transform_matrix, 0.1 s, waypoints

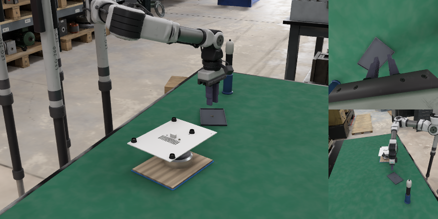R 651 76 91, 5 -1 -100, -23 -97 0, 24. Base. Camera 1153 -1236 670, -43 81 -40, 88 47 -1
matrix: 0.971 -0.234 0.049 0.651 -0.234 -0.972 -0.007 0.076 0.050 -0.005 -0.999 0.091; gripper: 0.024
base: 0.000 0.000 0.000

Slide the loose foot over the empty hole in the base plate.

matrix: 0.985 0.136 0.110 0.661 0.135 -0.991 0.016 0.013 0.111 -0.001 -0.994 0.131; gripper: 0.032
base: 0.000 0.000 -0.001
